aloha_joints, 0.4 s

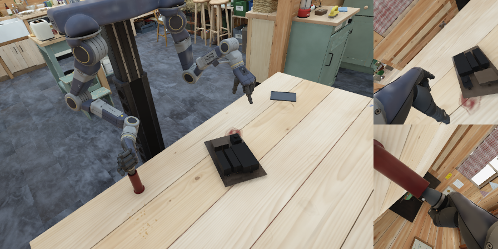R joints -31 -33 10 102 -94 -60 23, 356 -369 943, 25 -97 -4, 97 25 -2, 0, tips 35 64 103, 20 37 69, 5 36 68, -9 33 62, -22 37 54. L joints 60 14 -44 115 23 -89 -16, 442 271 981, 0 0 -100, -99 17 0, 70, tips 15 12 123, 16 -102 125, 6 -44 75, -10 -40 66, -21 -39 60. Torso joints 676. Base. Camera 979 -474 1562, -63 47 -62, 66 74 -12
[1.040, 0.249, -0.770, 2.006, 0.407, -1.555, -0.274, 0.73, 0.015, 0.012, 0.123, 0.016, -0.102, 0.125, 0.006, -0.044, 0.075, -0.010, -0.040, 0.066, -0.021, -0.039, 0.060, -0.542, -0.573, 0.179, 1.777, -1.632, -1.046, 0.400, 0.00, 0.035, 0.064, 0.103, 0.020, 0.037, 0.069, 0.005, 0.036, 0.068, -0.009, 0.033, 0.062, -0.022, 0.037, 0.054, 0.676, 0.000, 0.000, 0.000]

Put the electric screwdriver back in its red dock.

[1.040, 0.249, -0.770, 2.005, 0.407, -1.555, -0.274, 0.73, 0.016, 0.011, 0.123, 0.016, -0.106, 0.123, 0.006, -0.044, 0.074, -0.010, -0.041, 0.065, -0.021, -0.040, 0.060, -0.544, -0.570, 0.177, 1.756, -1.636, -1.048, 0.421, 0.00, 0.034, 0.066, 0.102, 0.020, 0.044, 0.058, 0.004, 0.044, 0.058, -0.008, 0.041, 0.054, -0.021, 0.038, 0.054, 0.676, 0.000, 0.000, 0.000]
